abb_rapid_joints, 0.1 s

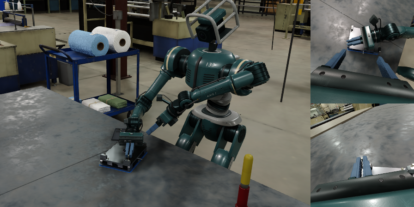R joints 33 18 -46 82 -141 24 -3, 612 -1 83, 71 62 -33, 65 -76 -3, 6. L joints -65 144 51 100 132 -26 -35, 518 60 208, 24 -62 -74, -94 -35 0, 90. Torso joints 374. Base. Camera 1496 991 816, -68 -65 -34, -70 72 3
T_ROB_R: MoveAbsJ [33.0,18.0,-45.8,81.8,-140.5,23.7,-3.0], vmax, fine, tool0;
T_ROB_R: g_MoveTo 6.0;
T_ROB_L: MoveAbsJ [-65.1,144.0,51.1,100.3,132.2,-25.7,-34.7], vmax, fine, tool0;
T_ROB_L: g_MoveTo 90.0;
Set_torso [373.8];
Set_base [0.0,0.0,0.0];

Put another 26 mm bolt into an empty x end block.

T_ROB_R: MoveAbsJ [33.0,18.0,-46.0,81.5,-140.3,23.3,-3.2], vmax, fine, tool0;
T_ROB_R: g_MoveTo 0.4;
